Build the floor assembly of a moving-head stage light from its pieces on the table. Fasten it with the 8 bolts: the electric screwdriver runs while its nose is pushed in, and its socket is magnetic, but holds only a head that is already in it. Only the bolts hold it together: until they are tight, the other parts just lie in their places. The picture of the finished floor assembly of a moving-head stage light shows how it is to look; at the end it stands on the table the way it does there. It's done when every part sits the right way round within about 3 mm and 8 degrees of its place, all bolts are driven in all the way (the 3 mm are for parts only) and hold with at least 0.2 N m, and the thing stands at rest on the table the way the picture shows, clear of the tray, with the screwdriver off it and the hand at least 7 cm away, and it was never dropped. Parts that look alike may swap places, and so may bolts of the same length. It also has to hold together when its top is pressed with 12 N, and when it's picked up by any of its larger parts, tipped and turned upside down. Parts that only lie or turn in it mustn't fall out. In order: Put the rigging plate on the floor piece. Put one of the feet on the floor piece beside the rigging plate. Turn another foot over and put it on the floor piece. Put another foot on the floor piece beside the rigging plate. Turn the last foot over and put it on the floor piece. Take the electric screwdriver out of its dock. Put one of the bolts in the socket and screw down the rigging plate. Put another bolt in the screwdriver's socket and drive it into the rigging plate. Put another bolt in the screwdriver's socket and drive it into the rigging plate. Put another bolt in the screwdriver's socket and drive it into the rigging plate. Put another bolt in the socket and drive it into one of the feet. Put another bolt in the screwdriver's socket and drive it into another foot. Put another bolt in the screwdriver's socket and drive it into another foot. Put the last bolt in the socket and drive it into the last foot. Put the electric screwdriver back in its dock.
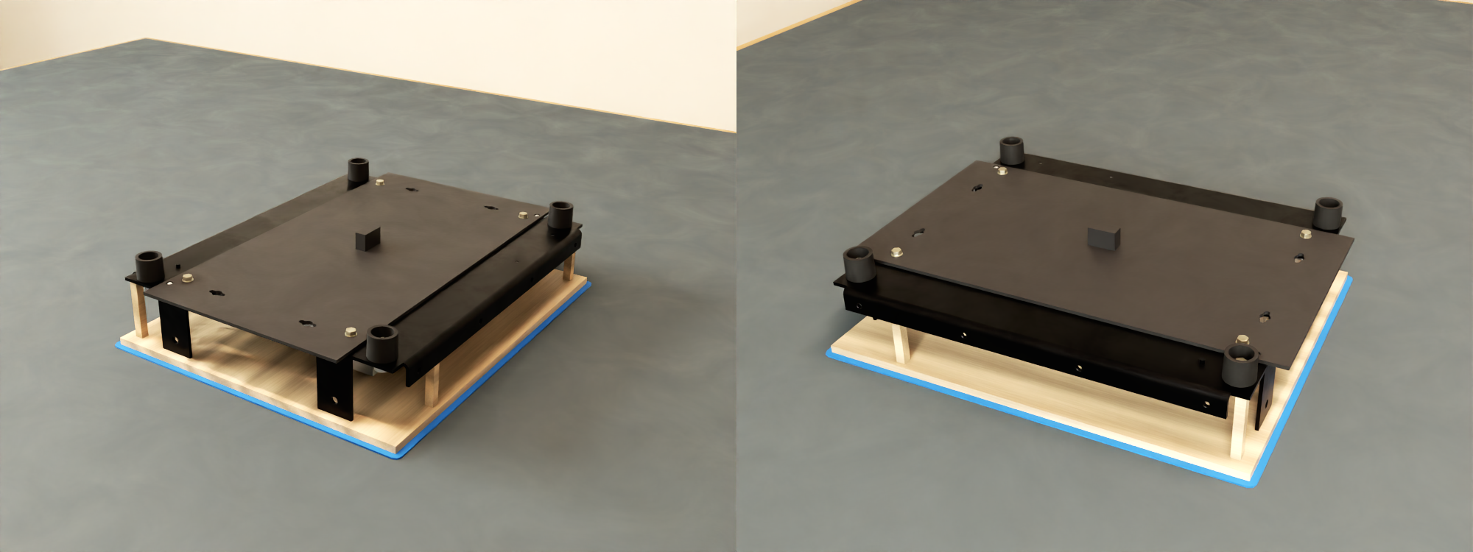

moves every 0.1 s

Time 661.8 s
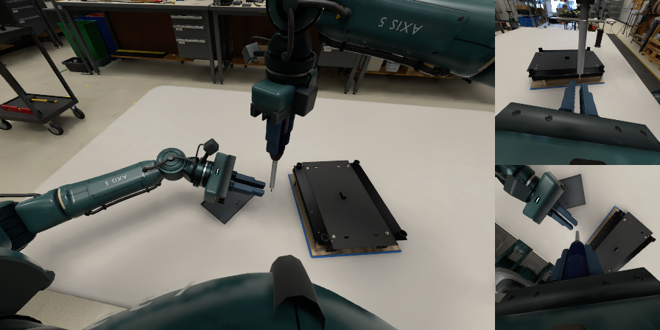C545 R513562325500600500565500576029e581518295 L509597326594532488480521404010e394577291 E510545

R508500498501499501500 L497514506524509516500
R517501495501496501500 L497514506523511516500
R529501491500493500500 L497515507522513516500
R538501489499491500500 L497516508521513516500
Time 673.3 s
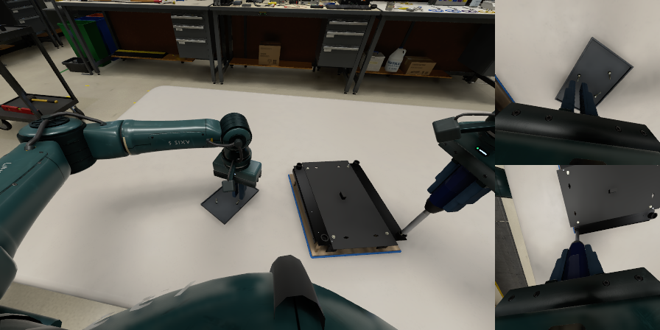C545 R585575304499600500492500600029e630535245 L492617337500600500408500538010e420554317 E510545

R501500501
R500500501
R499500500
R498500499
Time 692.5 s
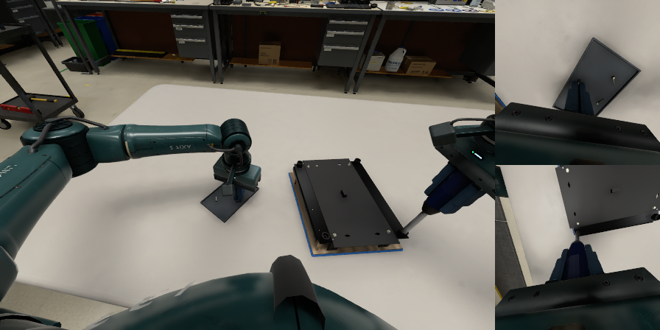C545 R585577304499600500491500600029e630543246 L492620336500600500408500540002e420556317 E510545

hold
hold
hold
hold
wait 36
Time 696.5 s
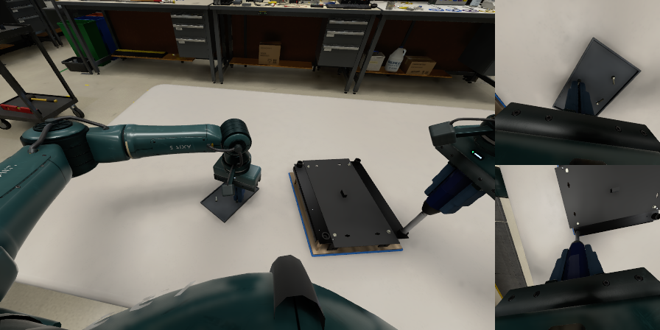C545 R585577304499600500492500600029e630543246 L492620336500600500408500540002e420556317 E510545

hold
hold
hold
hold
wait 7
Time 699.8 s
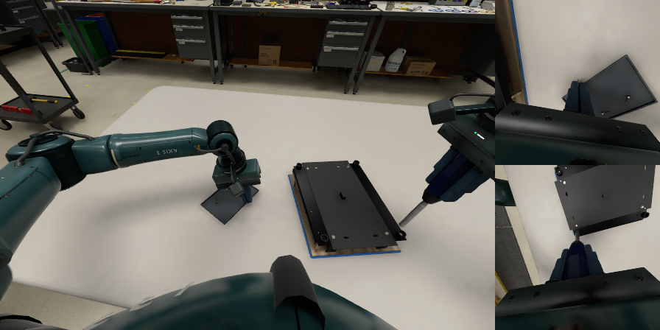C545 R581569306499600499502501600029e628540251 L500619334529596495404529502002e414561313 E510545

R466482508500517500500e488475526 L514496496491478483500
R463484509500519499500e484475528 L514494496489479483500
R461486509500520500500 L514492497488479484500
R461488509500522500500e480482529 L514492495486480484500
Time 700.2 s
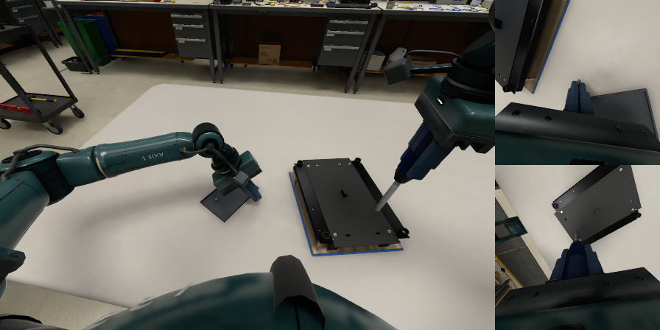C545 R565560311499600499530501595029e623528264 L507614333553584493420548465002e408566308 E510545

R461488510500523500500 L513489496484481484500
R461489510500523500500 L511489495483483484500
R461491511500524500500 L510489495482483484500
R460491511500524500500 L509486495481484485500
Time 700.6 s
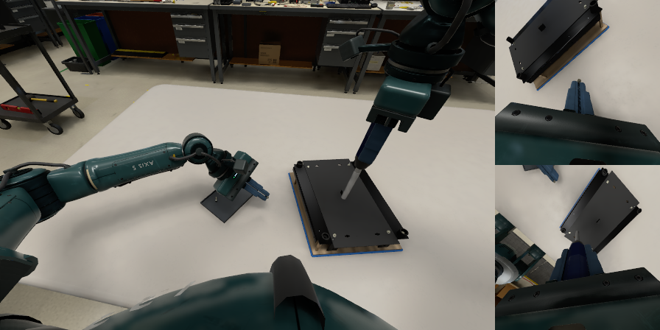C545 R547556315500600499563501578029e611521276 L512609330574566490446550433002e403571303 E510545

R459491511500524500500 L507484495480485485500
R459492511501523500500 L505482494480487485500
R459494511501521500500e467485518 L504481494479488484500
R459495510500519500500 L503480494478489485500
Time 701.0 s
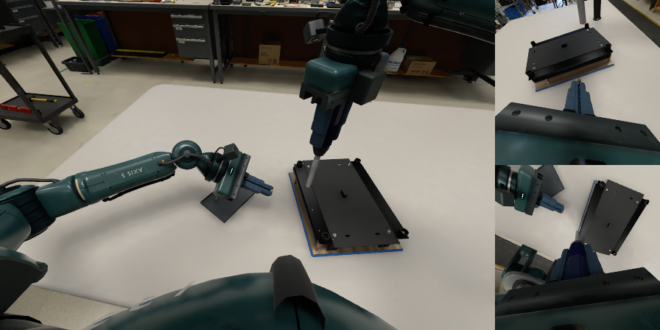C545 R529553320500600499585500552029e596515286 L514600328589543489472534410002e399575297 E510545

R459495510500518500500 L502480493477491485500
R464498509501514500500 L501482493478493485500
R470502507501511500500 L500486493479494486500
R482506505500507501500 L499492496484496490500
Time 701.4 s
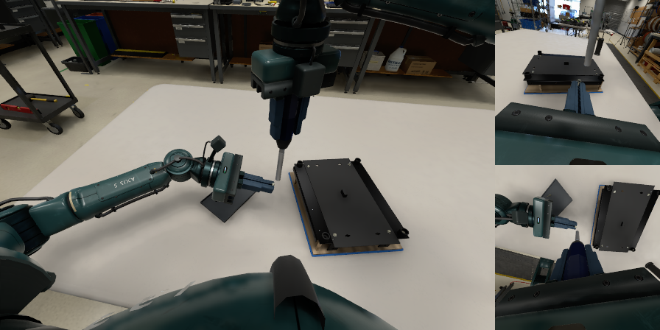C545 R515554324501600500594499535029e582512293 L515594325597520489487507401002e398582290 E510545

R495509502500502501500 L498499499489498494500
R501507500 L499501500494499497500
hold
R500499500
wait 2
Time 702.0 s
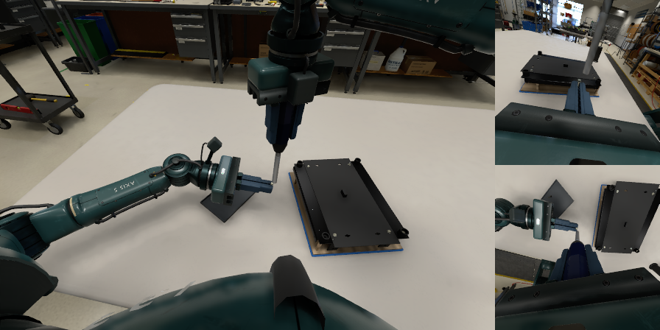C545 R515556324500600500594500534029e582513294 L514594325598515489489500401002e398584288 E510545

hold
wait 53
R498501503
R497503505
R497505505
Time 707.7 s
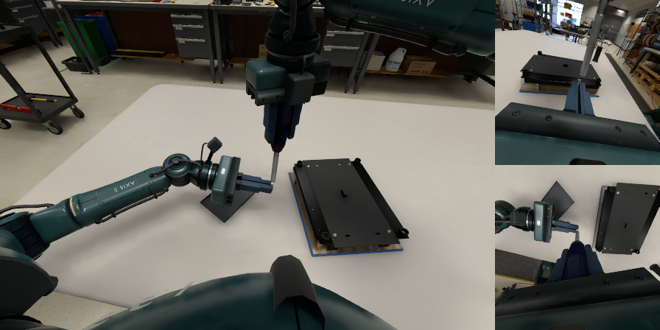C545 R514557325500600500594500534029e581514294 L514594325598515489488500401002e398584288 E510545

R498506504
R499505502
R500504501
R500502500
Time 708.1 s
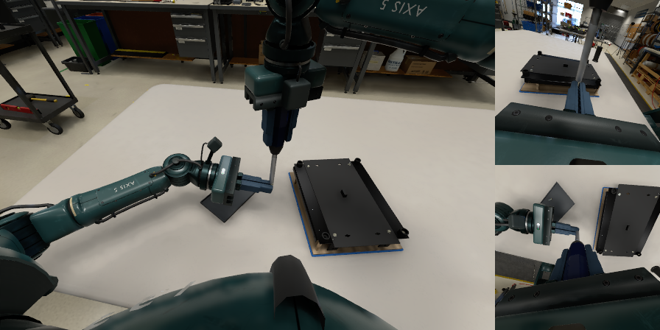C545 R513559326500600500594500534029e580515295 L514594325598515489488500401002e398584288 E510545

R500501500
hold
R499500500
L500499500500500499500
R501500499500502500500
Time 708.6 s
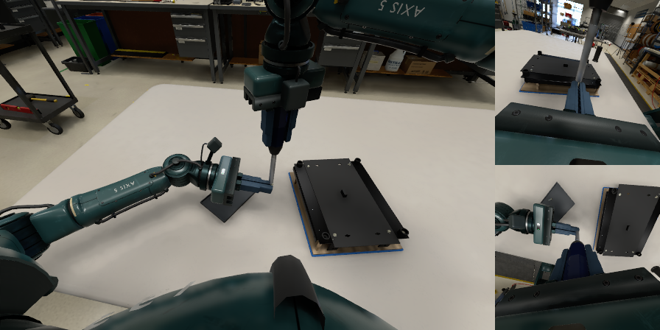C545 R513560326500600500594500534029e580515295 L514594325598515489488500401002e398584288 E510545

R502500500500512500500
R501500501500525500500 L500499500
R499501501500531500500
R498501500500531500500
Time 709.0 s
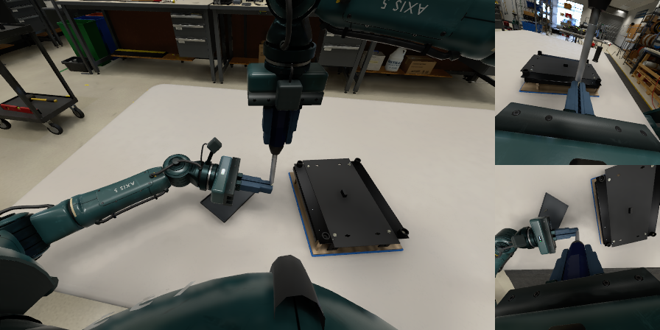C545 R514560326500600499600500497029e580514294 L514594325598515489488500401002e398584288 E510545

R499500499500527500500
R500500498500522500500
R501500499500501500500
R501501500500476500500
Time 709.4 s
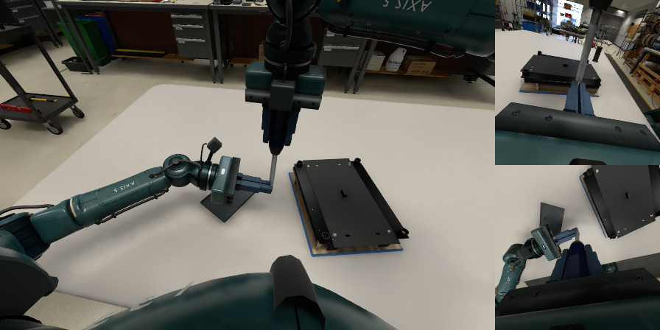C545 R514560326500600500597500478029e581512294 L514594325598515489488500401002e398584288 E510545

R500501501500465500500
R500501500500464500500
R500501500500464500500
R500501500500464500500
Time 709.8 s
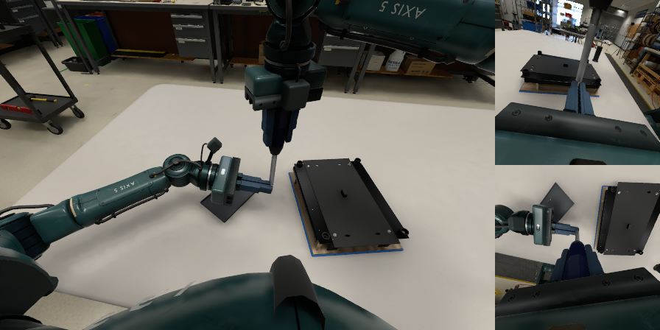C545 R513560326500600499592500538029e580515295 L514594325598515489488500401002e398584288 E510545

R500501500501465500500
R501501500501467500500
R501501500500469500500
R500501500500472500500
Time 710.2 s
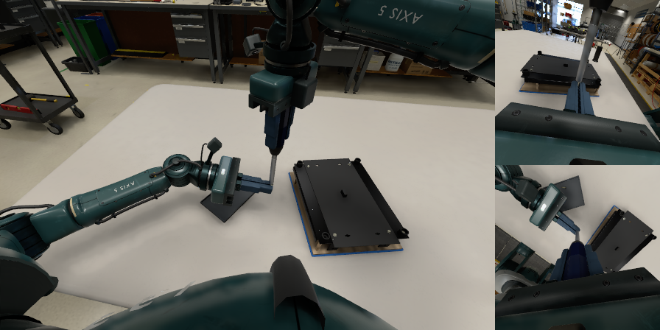C545 R513560327500600500564500577029e580518296 L514594325598515489488500401002e398584288 E510545

R499501500500488499500
R499501500500505499500
R500501500500508500500
hold
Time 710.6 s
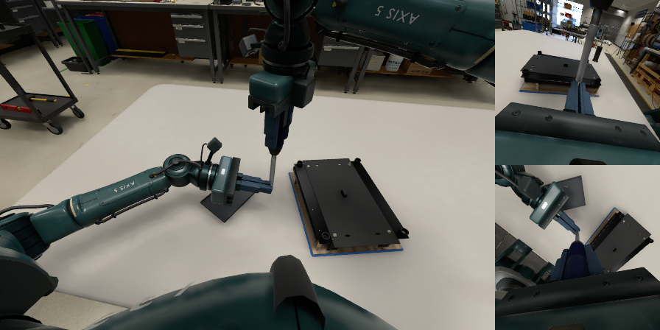C545 R513560327500600500564500577029e580518296 L514594325598515489488500401002e398584288 E510545

hold
R500501500500501500500
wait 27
R501500500
R502499500e502496498
R501499499
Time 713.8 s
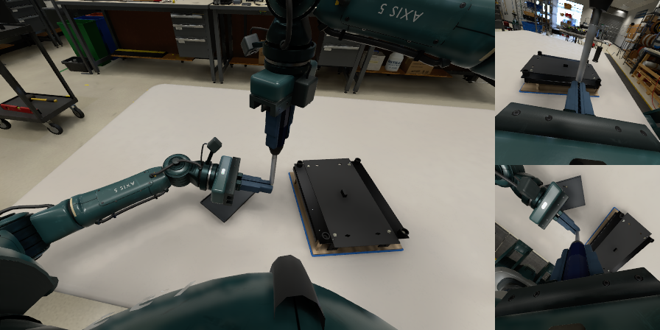C545 R513559327500600500564500577029e580517296 L514594325598515489488500401002e398584288 E510545

hold
R500500499
R501501499500499500500
R501501499500488500500
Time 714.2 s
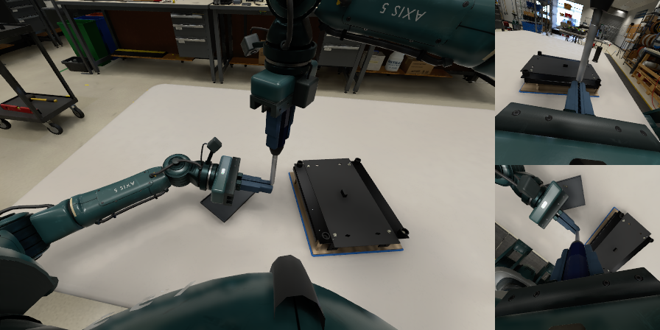C545 R513559326500600500562500579029e581517295 L514594325598515488488500401002e398584288 E510545

R501500501500475500500
R500500501500469500500
R499500500500469500500
R499500499500472500500
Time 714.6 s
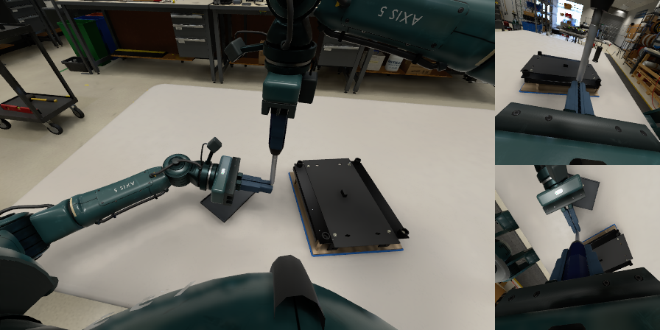C545 R513559326500600500521500598029e580519296 L514594325598515489488500401002e398584288 E510545

R500500499500478500500
R501500500500500500500
R501500501500523500500
R500500500500535500500
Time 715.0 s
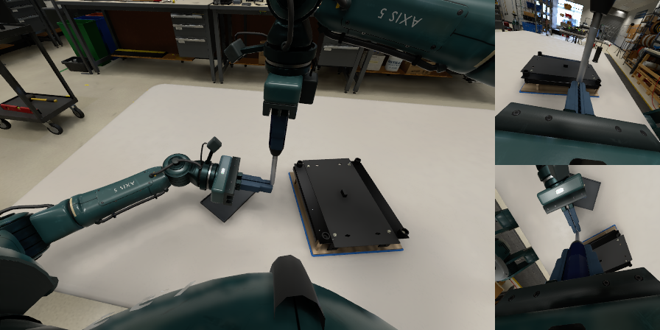C545 R513560326500600499531501595029e581519296 L514594325598515489488500401002e398584288 E510545

R500500500500537499500
R500499500500536499500
R500499500501536500500
R500499500501535500500
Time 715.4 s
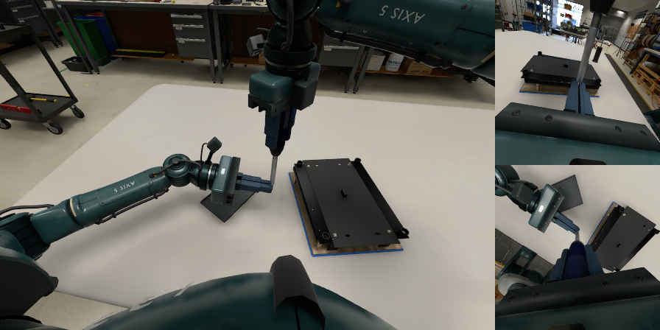C545 R514560326500600500577500564029e581517296 L514594325598515489489500401001e398584288 E510545

R499500500500533500500
R499500500500531499500
R499500500501527499500
R500499500501512500500
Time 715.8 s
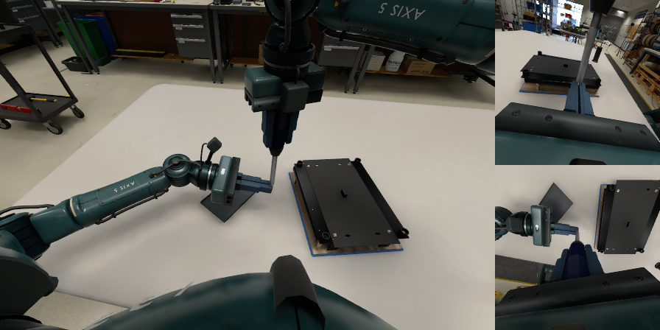C545 R514560326501600500596499527029e580515295 L514594325598515489488500401001e398584288 E510545

R501499500501495500500
R501499500500492500500
R500499500500496500500
hold
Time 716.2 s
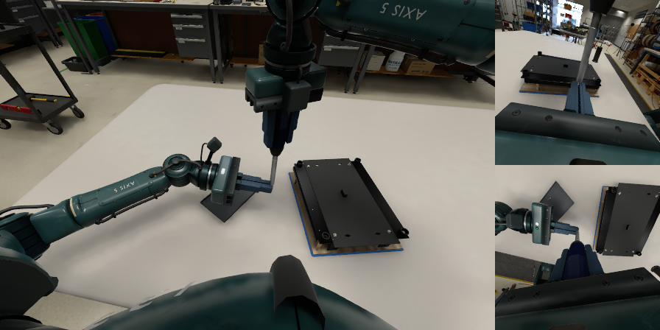C545 R514560326500600500594500534029e581516295 L514594325598515489488500401001e398584288 E510545

hold
hold
hold
hold
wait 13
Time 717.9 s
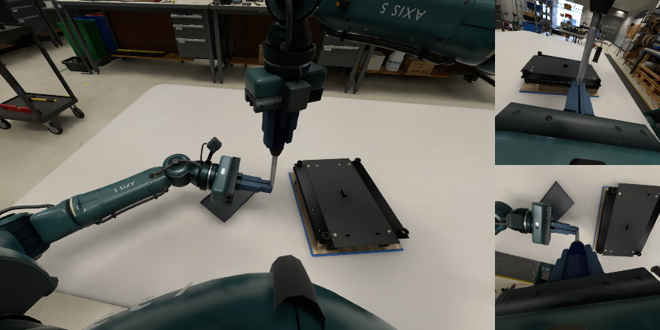C545 R514560326500600500594500534029e581516295 L514594325598515489488500401001e398584288 E510545

hold
hold
hold
hold
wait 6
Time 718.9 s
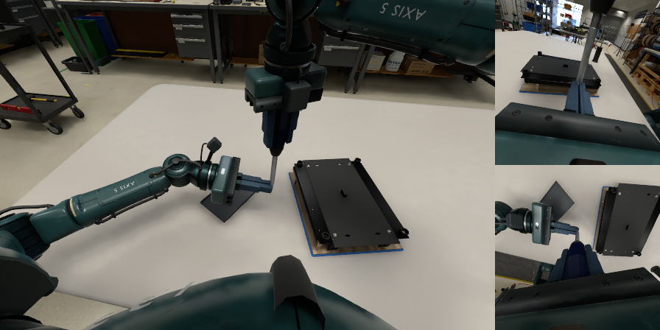C545 R514560326500600500594500534029e581516295 L514594325598515489488500401001e398584288 E510545

hold
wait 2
L500500500500500500514
L500500500500500500509
hold
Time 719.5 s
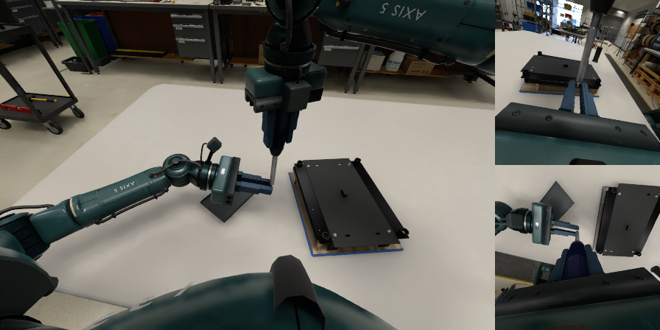C545 R514560326500600500594500534029e581516295 L514594325598515489488500401011e398584288 E510545

hold
L498500500
L492499501
L487499502503501502500
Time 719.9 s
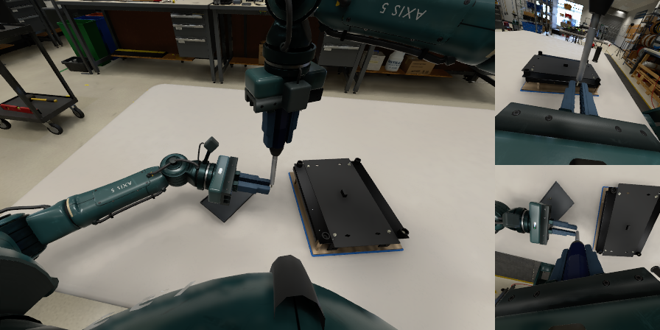C545 R514560326500600500594500534029e581516295 L512593325598515488488500401010e397584287 E510545

L487501502508502507500
L489505503514503511500
L491510504518505514500
R503499501 L492513504519506516500
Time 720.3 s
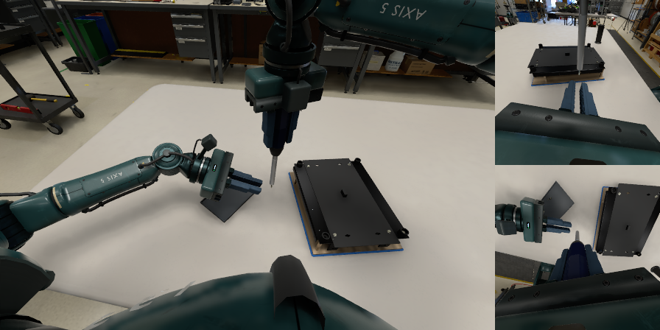C545 R514560326500600500594500534029e581516295 L508596327594532488482517403010e394578290 E510545

R510499504500497500500 L491514505519507517500e498480514
R519500509500493500500 L490515505519509516500
R528500515500488500500 L489515506519510517500
R535501519500483500500e520504493 L489514506517511517500
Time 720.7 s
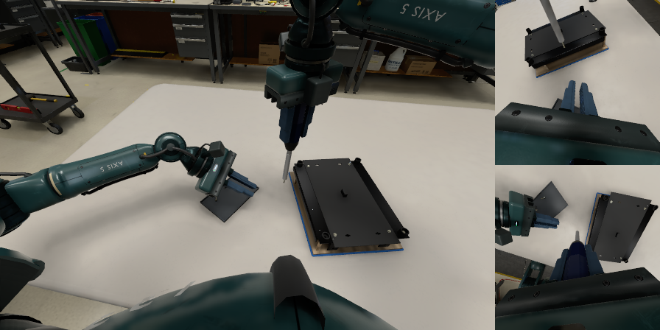C545 R523560331500600500588500548029e585517294 L502603329579561490460539417010e394570295 E510545

R540502521500479500500 L488513506516512517500
R542503522500477500500 L486513507516513517500
R544504523500474500500 L485513506515514517500
R543505523500473500500 L484511505513515517500
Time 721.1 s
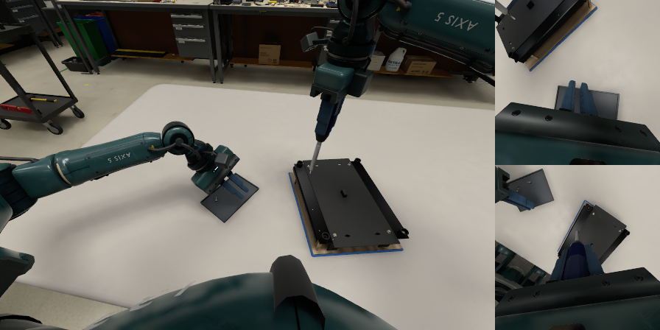C545 R542562340500600499565501576029e594520290 L496609332559580492434542438010e396565300 E510545

R542505524500472500500 L481508505512516517500
R542503525500472500500 L480506506512516518503
R542501525501472500500 L479506507511517518500
R542501525501473500500 L479505507509518518500
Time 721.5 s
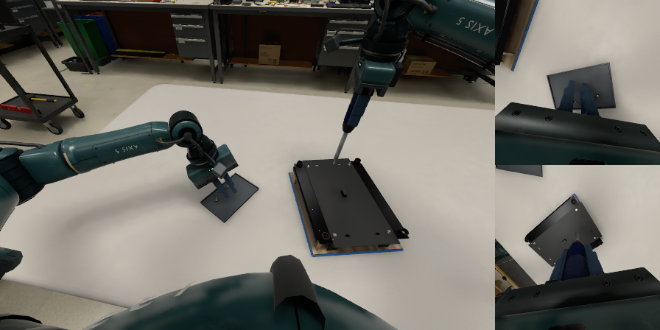C545 R560563351500600499529501596029e597523288 L486612335534594496411530465013e399561305 E510545

R541502525501475499500 L479504507507518518495
R540504523500477499500 L479504507506518518500
R537504519500481500500 L481504505505516516500
R530505514501486500500 L485504503503514513500
